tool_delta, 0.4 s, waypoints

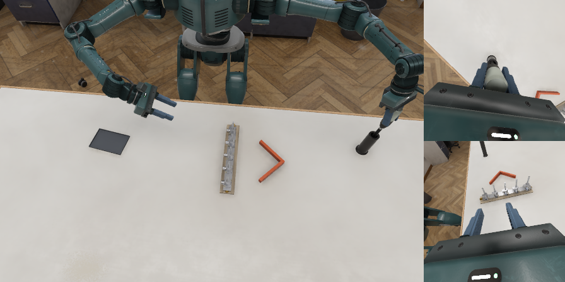R -170 811 620, 84 53 -10, -12 0 -99, 50. L 584 813 566, 13 97 -22, -85 0 -53, 32. Base. Camera 1035, -3 86 52, 100 3 0

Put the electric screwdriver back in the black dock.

R500500500500500500500 L487500548500500500468
